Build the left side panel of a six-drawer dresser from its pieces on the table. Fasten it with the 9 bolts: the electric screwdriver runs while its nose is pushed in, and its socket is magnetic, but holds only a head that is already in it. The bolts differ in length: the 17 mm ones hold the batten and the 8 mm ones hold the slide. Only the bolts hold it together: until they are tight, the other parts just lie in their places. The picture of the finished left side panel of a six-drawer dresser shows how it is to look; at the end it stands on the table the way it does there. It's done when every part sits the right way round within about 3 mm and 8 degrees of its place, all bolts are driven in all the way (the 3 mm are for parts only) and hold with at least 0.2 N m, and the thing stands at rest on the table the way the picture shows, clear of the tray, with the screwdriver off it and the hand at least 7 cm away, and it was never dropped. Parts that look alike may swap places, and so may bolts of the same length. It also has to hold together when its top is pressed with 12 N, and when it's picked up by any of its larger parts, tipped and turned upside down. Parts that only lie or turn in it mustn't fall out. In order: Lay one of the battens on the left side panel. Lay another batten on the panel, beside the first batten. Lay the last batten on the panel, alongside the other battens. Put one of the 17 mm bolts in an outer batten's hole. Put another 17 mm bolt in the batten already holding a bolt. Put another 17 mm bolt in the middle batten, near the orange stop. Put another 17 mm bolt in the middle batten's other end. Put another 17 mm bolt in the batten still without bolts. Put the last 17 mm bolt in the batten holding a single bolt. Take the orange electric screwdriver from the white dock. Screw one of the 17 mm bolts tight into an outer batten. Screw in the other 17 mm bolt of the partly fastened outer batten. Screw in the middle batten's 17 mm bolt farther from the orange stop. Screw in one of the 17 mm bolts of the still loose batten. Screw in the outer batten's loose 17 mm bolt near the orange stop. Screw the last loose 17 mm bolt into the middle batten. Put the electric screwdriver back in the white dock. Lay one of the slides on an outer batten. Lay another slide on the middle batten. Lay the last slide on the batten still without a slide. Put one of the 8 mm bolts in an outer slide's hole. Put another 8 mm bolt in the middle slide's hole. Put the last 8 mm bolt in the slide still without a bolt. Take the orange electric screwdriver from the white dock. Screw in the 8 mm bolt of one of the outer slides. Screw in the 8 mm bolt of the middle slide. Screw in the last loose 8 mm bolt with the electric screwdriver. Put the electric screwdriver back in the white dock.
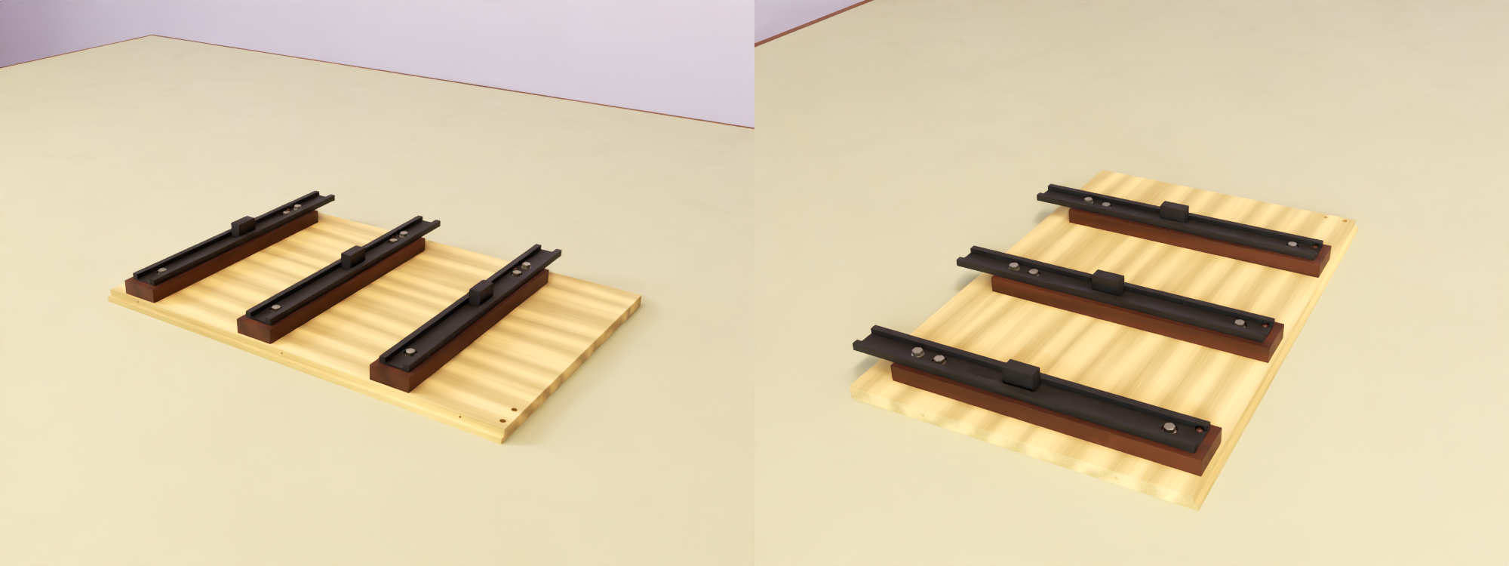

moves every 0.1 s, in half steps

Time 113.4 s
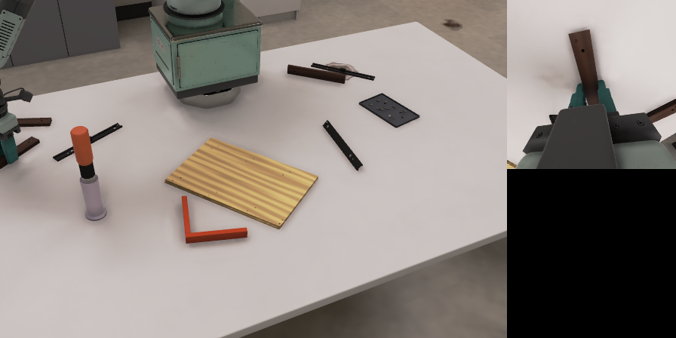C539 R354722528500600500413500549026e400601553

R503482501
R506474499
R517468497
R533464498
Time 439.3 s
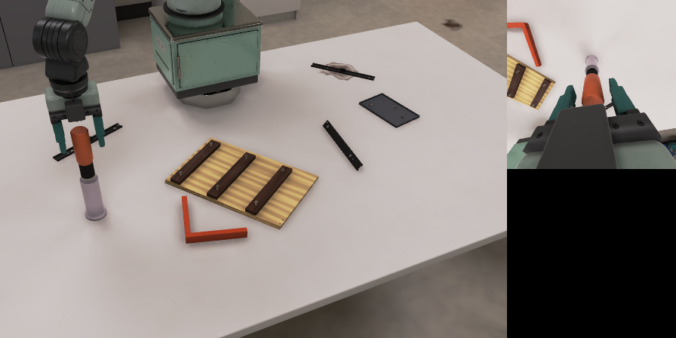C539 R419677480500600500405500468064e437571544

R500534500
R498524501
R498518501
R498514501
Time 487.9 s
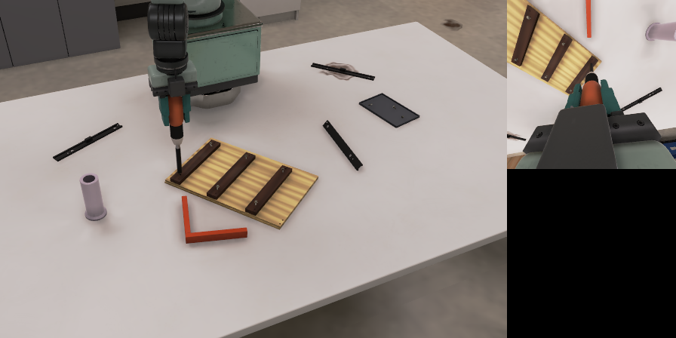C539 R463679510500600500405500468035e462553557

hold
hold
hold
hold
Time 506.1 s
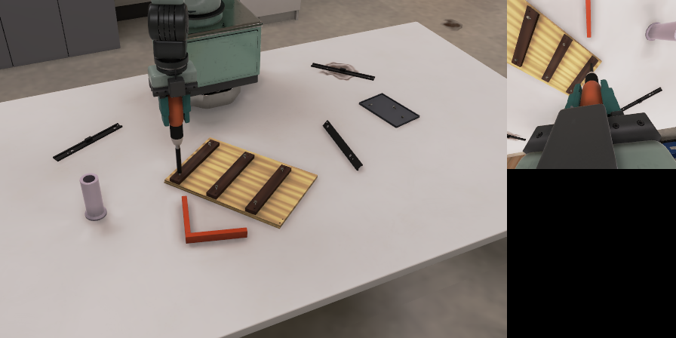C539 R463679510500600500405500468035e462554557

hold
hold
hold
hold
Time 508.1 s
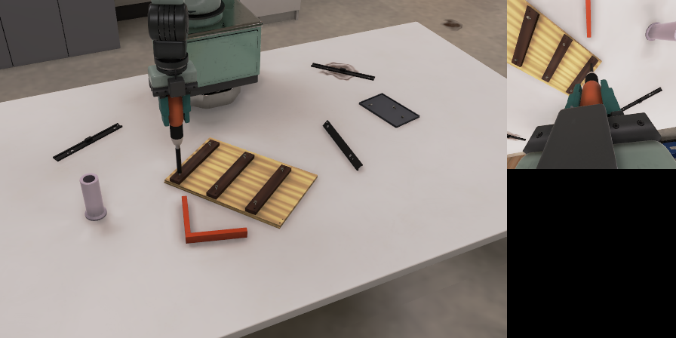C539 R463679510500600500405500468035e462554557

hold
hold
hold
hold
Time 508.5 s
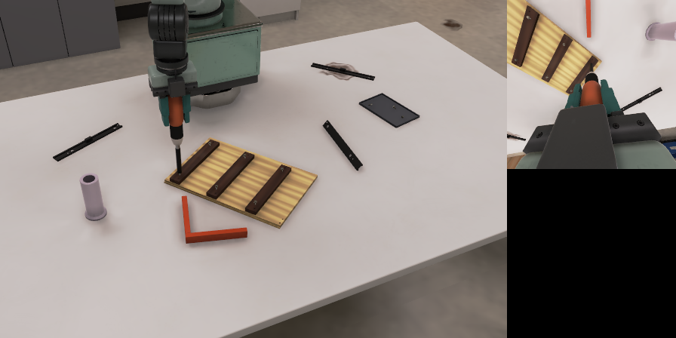C539 R463679510500600500405500468035e462554557

hold
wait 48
R500502500
R500506500
R500508500
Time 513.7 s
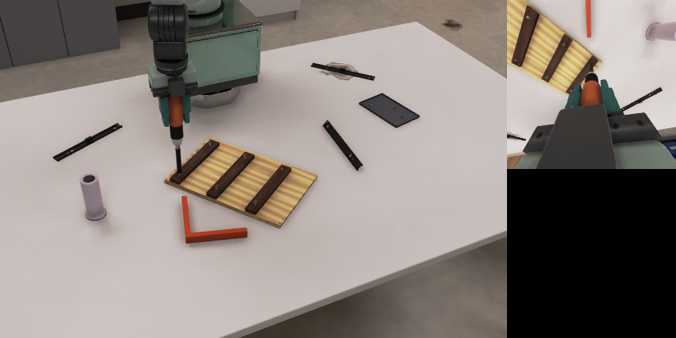C539 R463680510500600500405500468035e462554556

hold
R500506500
R500508500
hold
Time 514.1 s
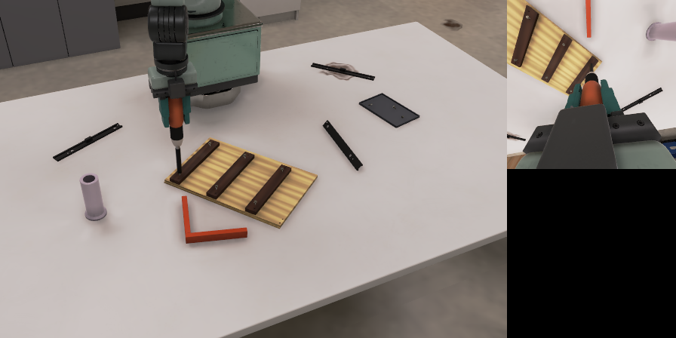C539 R463680510500600501405500468035e462554556

hold
R500508500
hold
hold
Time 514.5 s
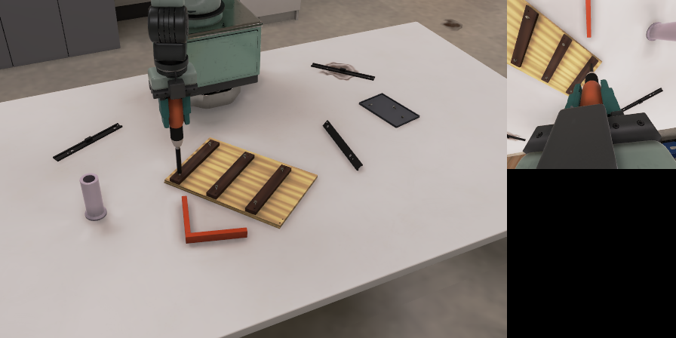C539 R463680510500600501405500468035e462554556

hold
R500508500
hold
R500508500
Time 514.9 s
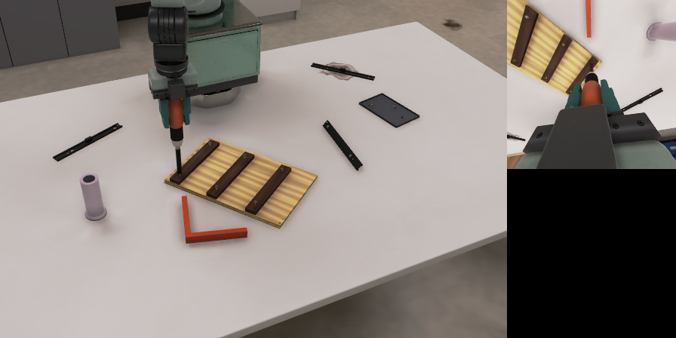C539 R463680510500600501405500468035e462554556

hold
hold
R498508501
hold
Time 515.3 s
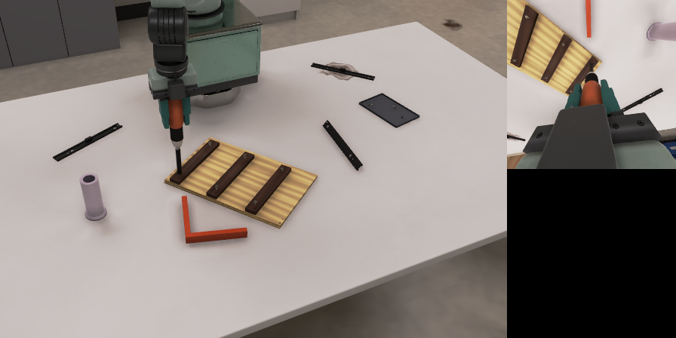C539 R462681510500600501405500467035e462554555

R500508500
hold
R500508500
hold
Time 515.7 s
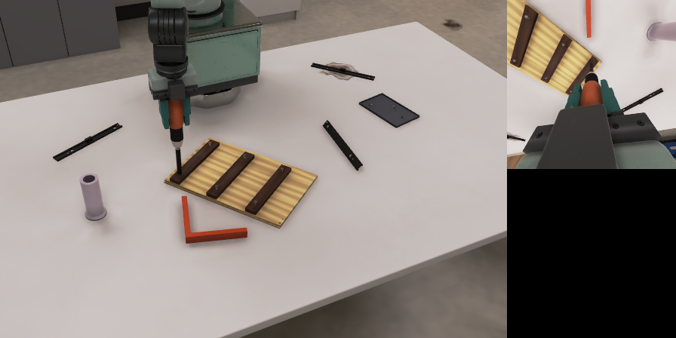C539 R462681510500600501405500467035e462555555

hold
R500508500
hold
R500508500
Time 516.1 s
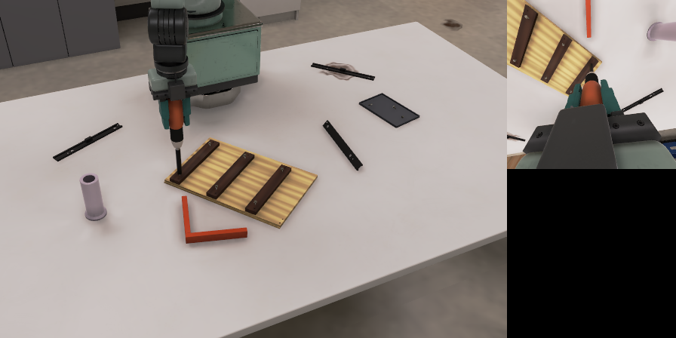C539 R462681510500600501405500467035e462555555

hold
hold
R500508500
hold
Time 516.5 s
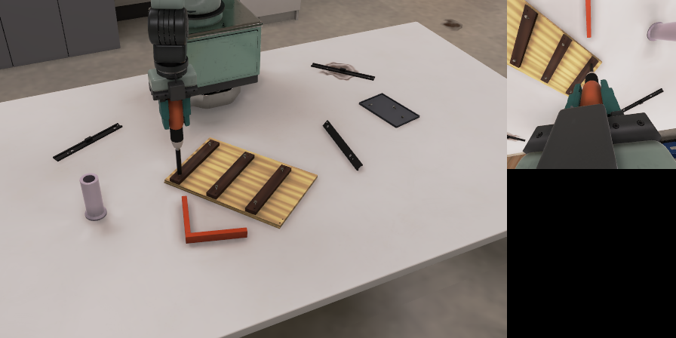C539 R463681510500600501405500468035e462555555

hold
R500508500
hold
hold
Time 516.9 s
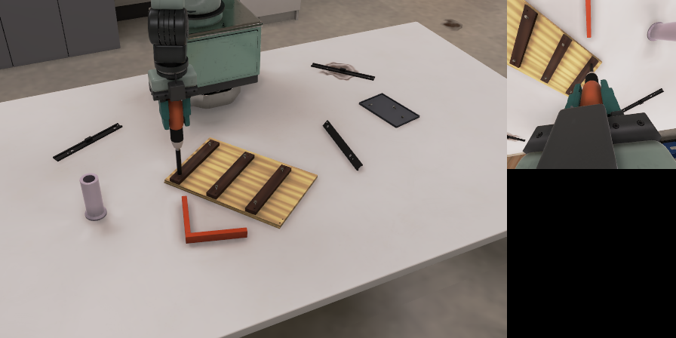C539 R463681510500600501405500468035e462555555

R500508500
hold
hold
R500508500
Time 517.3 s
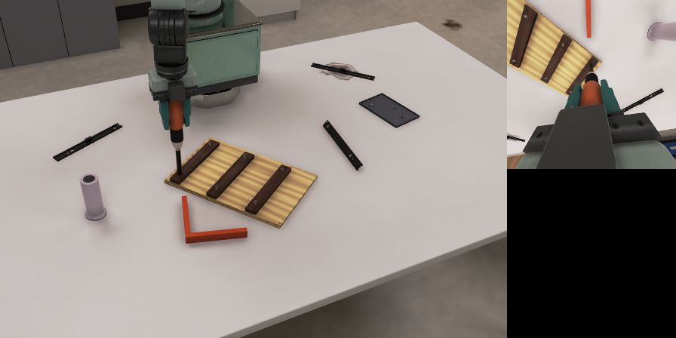C539 R463681510500600501405500468035e462555555

hold
hold
R498508501
hold
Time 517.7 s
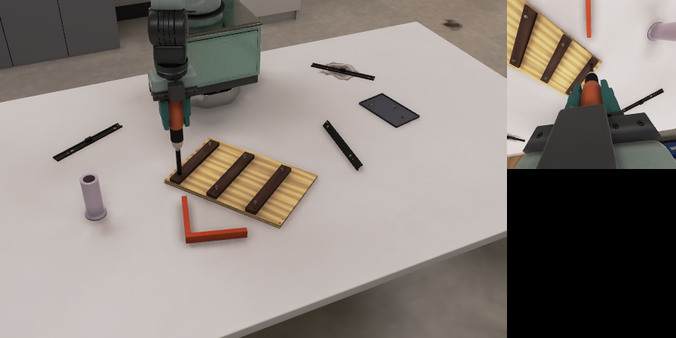C539 R462682510500600501405500467035e462555555

R500508500
hold
R500508500
hold
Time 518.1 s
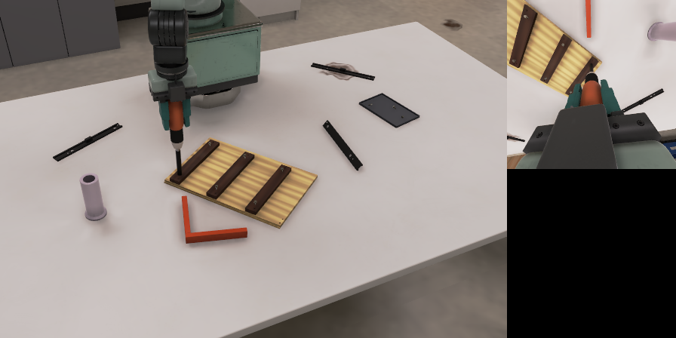C539 R462682510500600501405500467035e462555555

hold
R500508500
hold
R500508500
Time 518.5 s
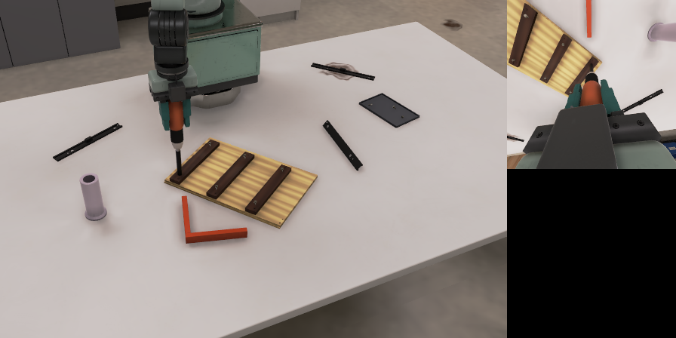C539 R463682510500600501406500467035e462555555

hold
hold
hold
hold
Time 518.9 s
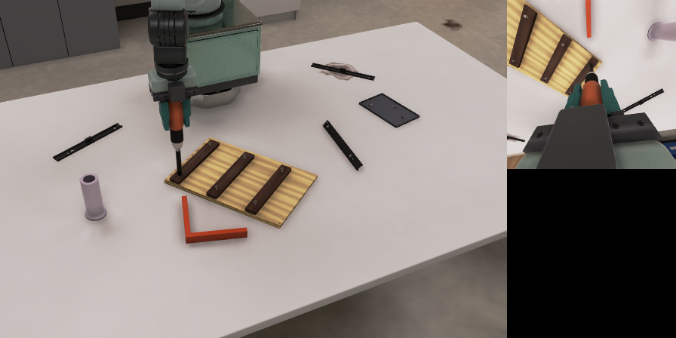C539 R462682510500600501405500467035e462555555

hold
hold
hold
hold
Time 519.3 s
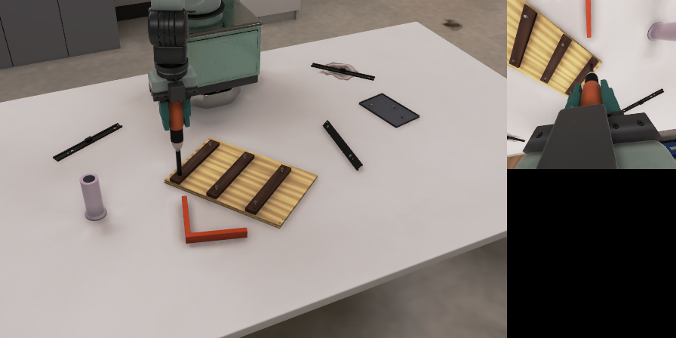C539 R463682510500600501405500467035e462555555

hold
hold
hold
Re508506493
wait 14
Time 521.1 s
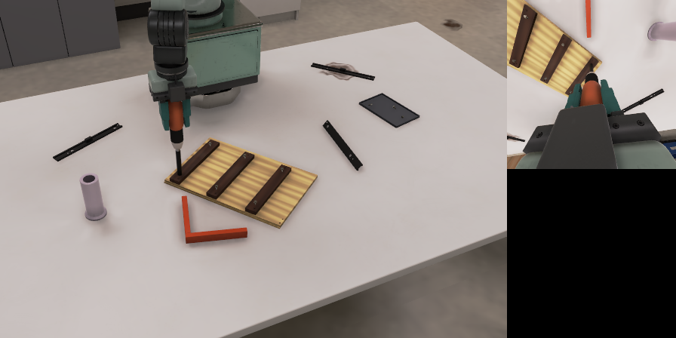C539 R462682510500600501405500468035e463555555

hold
hold
hold
hold
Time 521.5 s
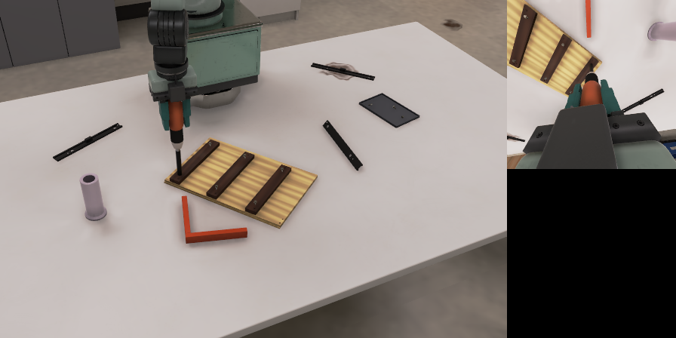C539 R462682510500600501405500468035e463555555

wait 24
R500506500
R501504502
R506500503498500505500
R515500506497500511500
R523502508495500519500
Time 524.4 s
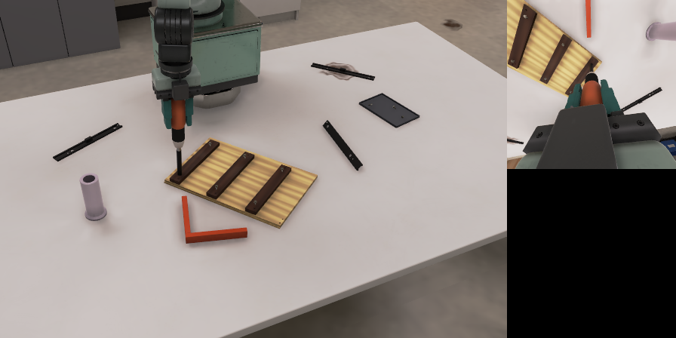C539 R464681510496600499405496468035e467554556

R528506510494500522500
R530506509495500524500
R530508509495500524500
R530510509493500524500
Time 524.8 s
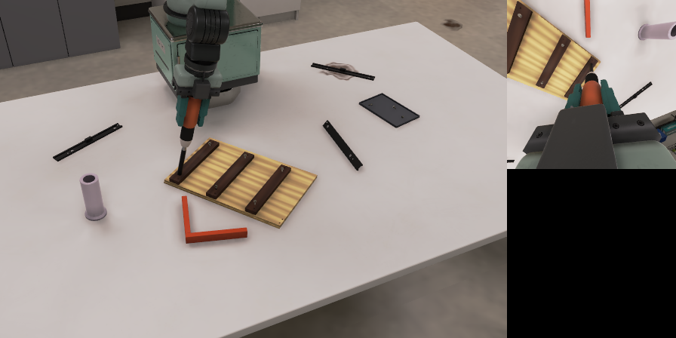C539 R470682512480598495407480468035e486555558

R531512510492500523500
R528510510495500519500
R523508508495500516500
R515500506498500508500
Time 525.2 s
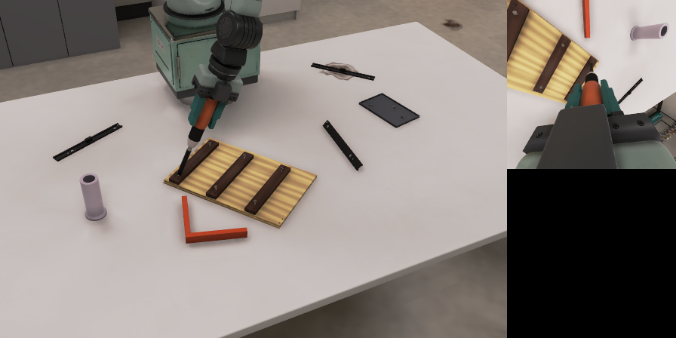C539 R476683514462592489413461470035e505560563

R509494504
R505490502
R504490500
hold
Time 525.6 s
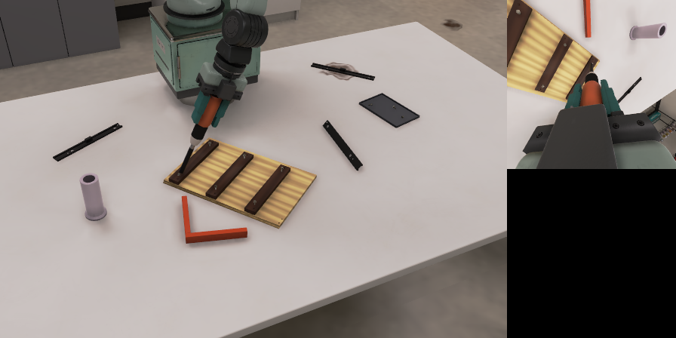C539 R478682514462592489413460470035e505559564

hold
R501498502
hold
hold
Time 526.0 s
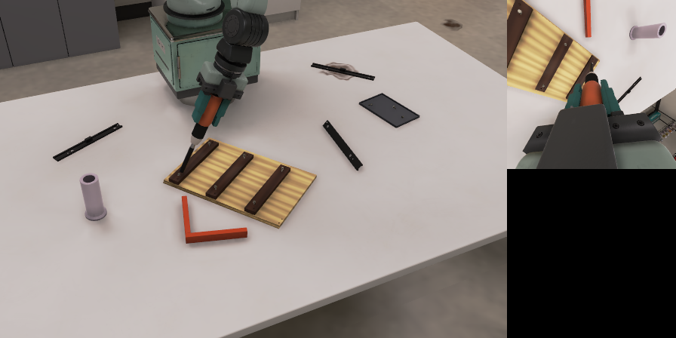C539 R478682515462592489413460470035e505559564

hold
hold
hold
hold
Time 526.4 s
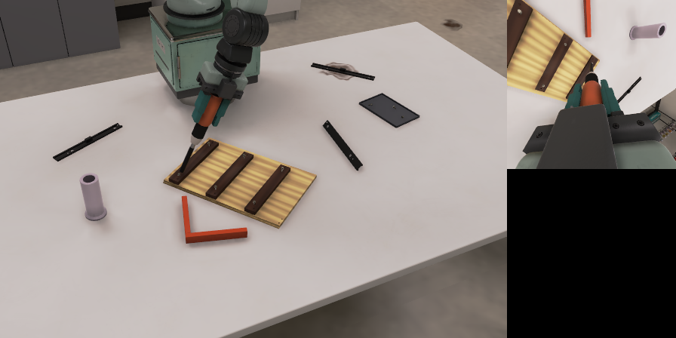C539 R478682515462592489413460470035e505559564

hold
hold
hold
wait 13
R501494502
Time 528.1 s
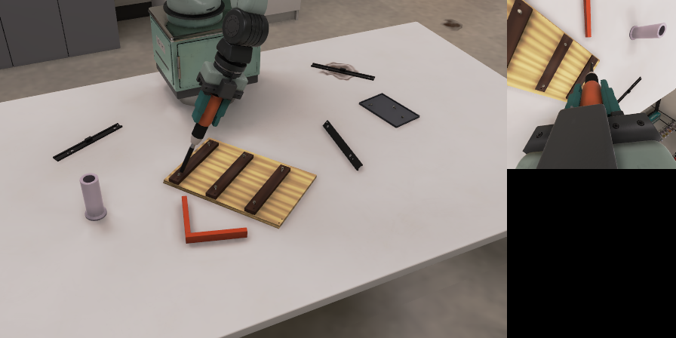C539 R478682515462592489413460470035e505559564

R501488506501500497500
R503480517502500492500
R502472529504500486500
R503468542505500481500
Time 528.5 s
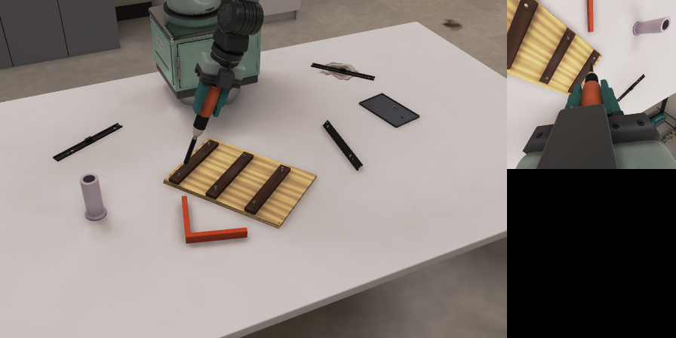C539 R478677519469595491411467469035e499554568

R504470553509500475500
R505476559509502470500
R504482562508502468500
R503492555508500473500
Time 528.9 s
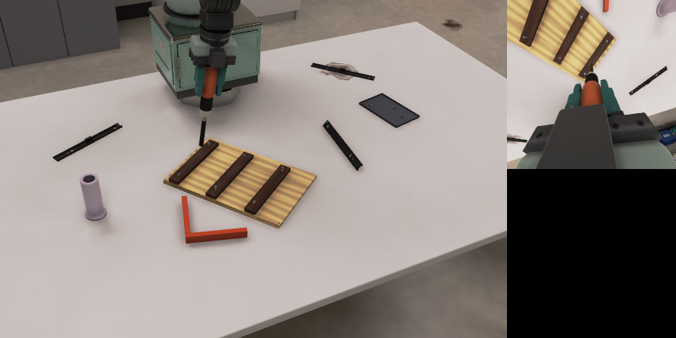C539 R479673532490599497406489468035e483545574

R504502544508500477500
R502508529506500485500
R499508519504500491500
R500506509502500495500
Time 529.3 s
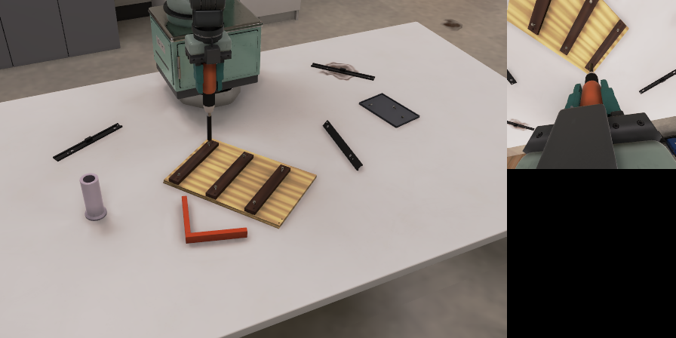C539 R479675538499600500405500468035e475544575

R500506504
hold
hold
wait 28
R499500503
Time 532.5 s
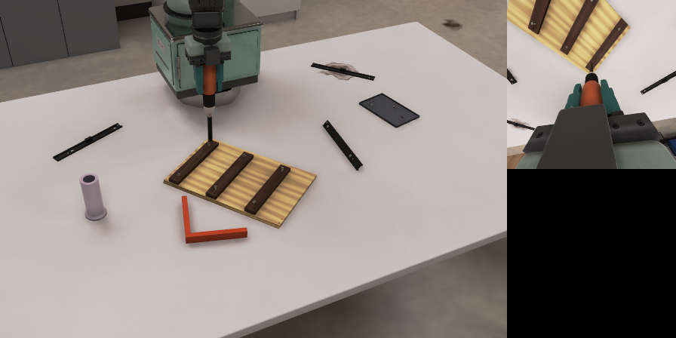C539 R479675538500600500405500468035e475544574

R497504506
R495506507
R495506507
R497506506
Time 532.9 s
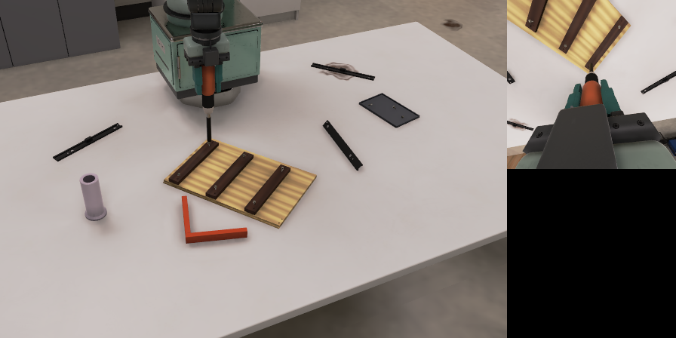C539 R478677539500600500405500468035e474544573

R497506504
R498506501
R498504501
R501504502
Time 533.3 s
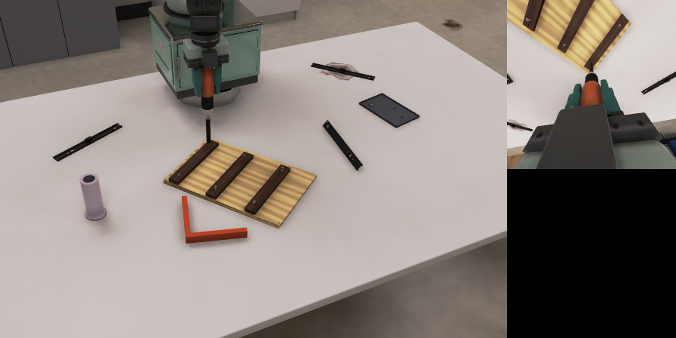C539 R478678540500600500405500468035e474545572

hold
R500502500
hold
R500504500
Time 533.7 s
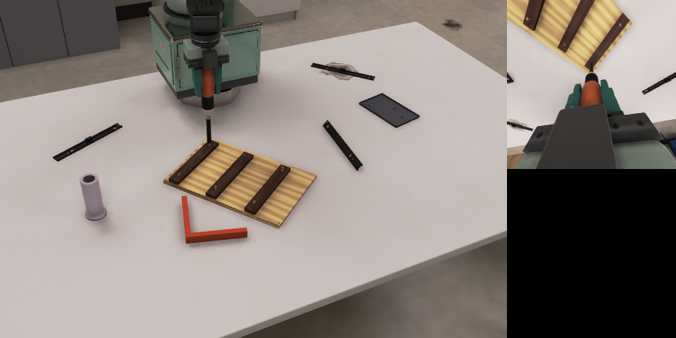C539 R478679540500600500405501468035e474545572

hold
R500502500
hold
hold
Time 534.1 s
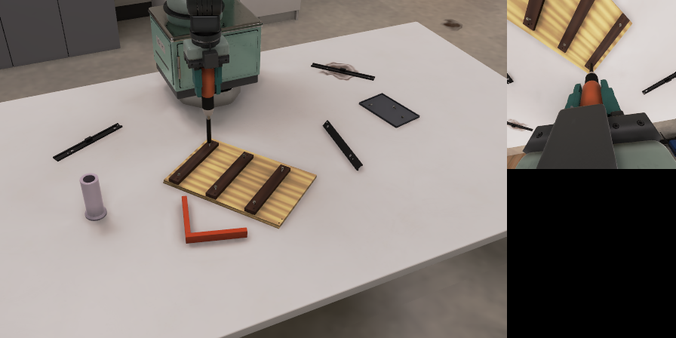C539 R478679540500600500405500468035e475545572

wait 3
R500504500
R500506500
hold
R500506500
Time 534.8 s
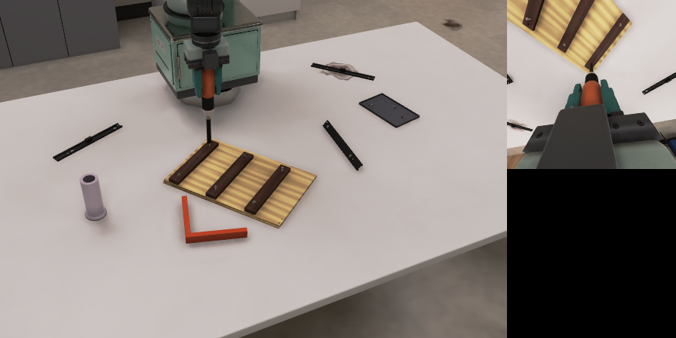C539 R478679540500600500405500468035e475545571

hold
hold
R499506498
hold
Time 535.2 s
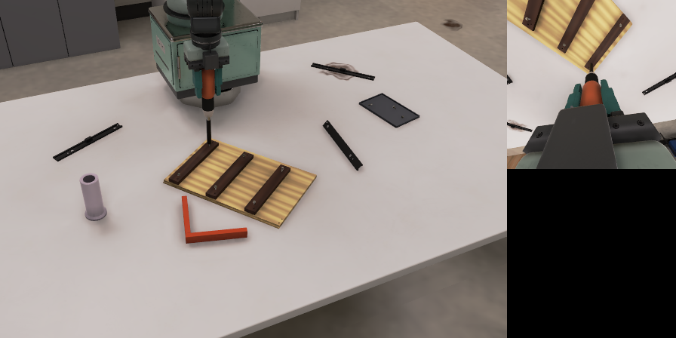C539 R478680540500600500405500468035e475545571

R500506500
hold
hold
R500506500
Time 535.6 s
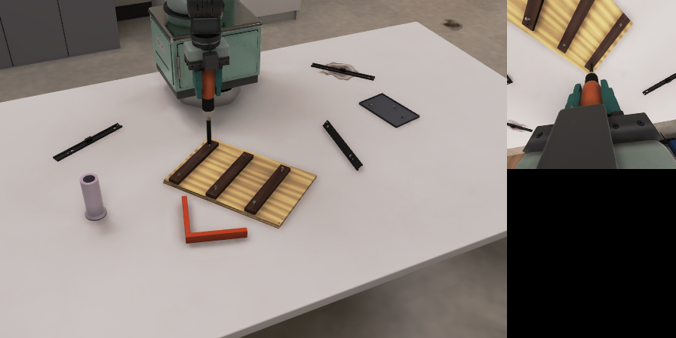C539 R478680540500600500405500468035e475546571

hold
hold
R500506500
hold
